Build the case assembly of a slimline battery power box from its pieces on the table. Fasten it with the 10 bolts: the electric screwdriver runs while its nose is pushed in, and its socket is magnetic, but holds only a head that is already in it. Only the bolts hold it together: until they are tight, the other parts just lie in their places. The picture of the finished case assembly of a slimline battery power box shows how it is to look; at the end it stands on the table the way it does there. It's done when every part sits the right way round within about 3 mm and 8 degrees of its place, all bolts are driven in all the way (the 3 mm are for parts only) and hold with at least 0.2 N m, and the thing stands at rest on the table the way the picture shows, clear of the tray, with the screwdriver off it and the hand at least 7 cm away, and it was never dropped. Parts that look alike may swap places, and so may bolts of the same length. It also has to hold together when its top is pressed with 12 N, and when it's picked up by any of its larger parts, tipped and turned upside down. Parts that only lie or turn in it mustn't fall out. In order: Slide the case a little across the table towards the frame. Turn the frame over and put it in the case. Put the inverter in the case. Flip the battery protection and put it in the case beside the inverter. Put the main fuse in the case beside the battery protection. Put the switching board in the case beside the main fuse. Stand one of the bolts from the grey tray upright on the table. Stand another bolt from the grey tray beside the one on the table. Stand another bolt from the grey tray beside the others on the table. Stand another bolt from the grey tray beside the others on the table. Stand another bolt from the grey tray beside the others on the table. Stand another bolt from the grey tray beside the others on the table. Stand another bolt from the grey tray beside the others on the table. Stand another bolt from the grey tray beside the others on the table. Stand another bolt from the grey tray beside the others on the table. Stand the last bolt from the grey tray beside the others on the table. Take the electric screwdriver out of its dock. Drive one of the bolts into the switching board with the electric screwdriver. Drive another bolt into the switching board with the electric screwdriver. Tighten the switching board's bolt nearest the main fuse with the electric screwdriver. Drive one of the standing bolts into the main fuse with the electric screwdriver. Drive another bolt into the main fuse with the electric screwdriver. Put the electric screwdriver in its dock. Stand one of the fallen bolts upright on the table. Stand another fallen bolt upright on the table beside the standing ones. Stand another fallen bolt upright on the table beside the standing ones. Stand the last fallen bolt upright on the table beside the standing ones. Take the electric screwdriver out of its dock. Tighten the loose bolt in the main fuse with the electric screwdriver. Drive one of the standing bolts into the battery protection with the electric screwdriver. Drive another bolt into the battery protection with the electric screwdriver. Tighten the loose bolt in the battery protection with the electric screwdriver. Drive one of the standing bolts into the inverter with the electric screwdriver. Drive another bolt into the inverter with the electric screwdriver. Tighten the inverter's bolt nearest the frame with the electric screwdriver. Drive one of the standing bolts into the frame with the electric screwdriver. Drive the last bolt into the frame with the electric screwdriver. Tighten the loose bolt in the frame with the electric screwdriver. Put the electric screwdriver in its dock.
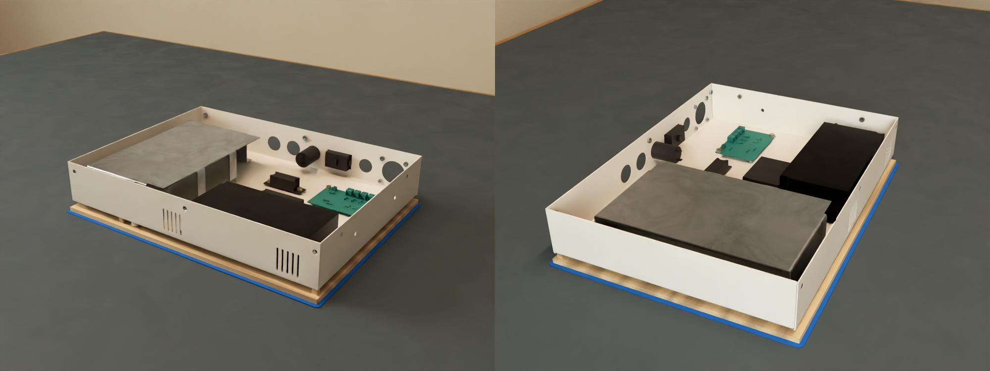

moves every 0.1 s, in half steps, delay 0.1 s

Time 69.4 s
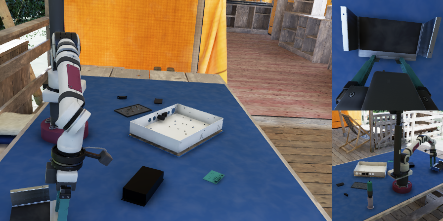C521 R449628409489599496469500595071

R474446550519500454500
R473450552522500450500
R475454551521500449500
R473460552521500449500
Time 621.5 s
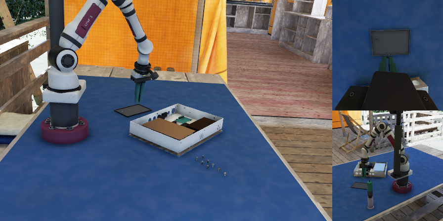C521 R480623602491598518582497558006

R536486474507554510500
R536488474507554510500
R536492474508554511500
R534492475508554511500
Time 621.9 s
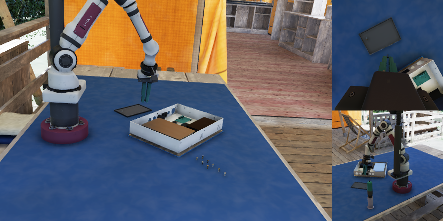C521 R488620596493596527598502519006

R536492474509554513500
R538492473511554512500
R537494472511552512500
R535494473510552515500
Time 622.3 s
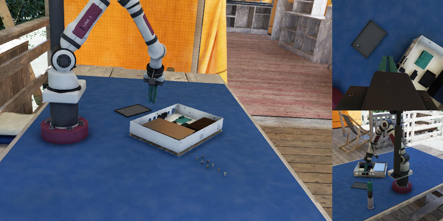C521 R496618590497593537597512478006

R536496470510552515500
R535496468512552514500
R535498468513552516500
R536500465514552518500
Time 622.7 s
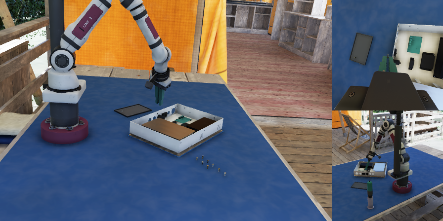C521 R503617583503589546579526444006

R535498464514552518500
R534496462515550517500
R533496460515550517500
R533496460516550518500
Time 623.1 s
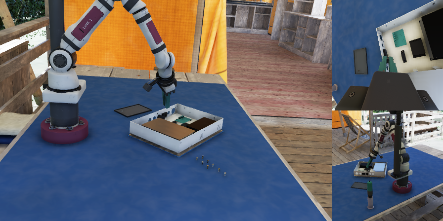C521 R511617574511583554543545422006

R533498460516550518500
R532498458519550519500
R531498455519548519500
R530500453519548519500
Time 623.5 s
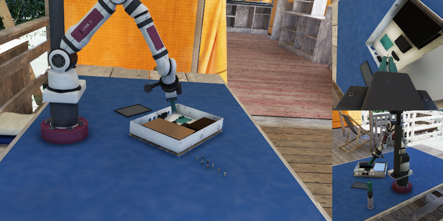C521 R517616567519579559508558419006

R530500453522548520500
R530500453522548520500
R529502451522546520500
R530504448524546519500
